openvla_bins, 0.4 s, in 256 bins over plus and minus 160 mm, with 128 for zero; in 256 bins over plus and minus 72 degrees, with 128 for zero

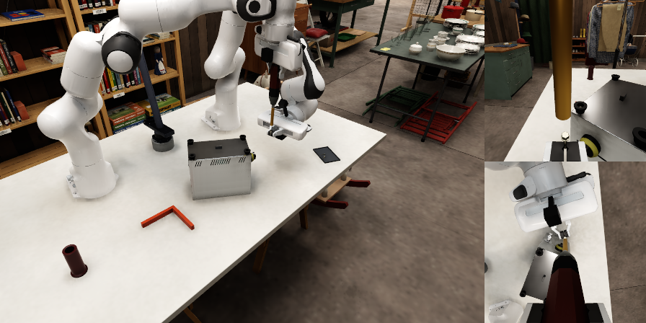R 111 -292 1065, -1 81 58, 55 49 -67, 34. L 111 -105 1206, -63 49 -59, -77 -37 52, 2. Camera 847, 0 -81 -58

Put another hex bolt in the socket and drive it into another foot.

129 130 130 128 128 128 76 128 128 128 128 128 128 16
